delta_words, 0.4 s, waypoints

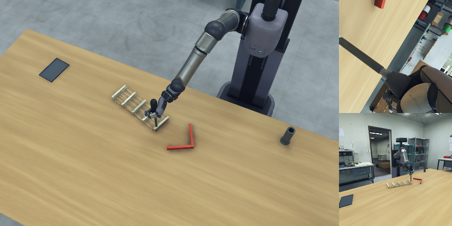R -121 1407 875, -91 42 -3, 5 5 -100, 0, tips 13 39 101, 20 39 104, 4 32 98, -9 33 66. Base. Camera 1552, -1 85 53, 100 1 0

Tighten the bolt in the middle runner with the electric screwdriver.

R right 39 up 31 near 8 ccw 7t499518492i493481489m499496498r500501489 B500500500
